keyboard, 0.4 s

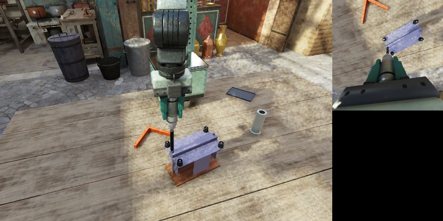R 7 325 420, -1 100 0, 99 1 14, 33. Camera 618, -2 60 80, 100 3 0

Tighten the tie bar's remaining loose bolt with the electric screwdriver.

> d1 f10 x33
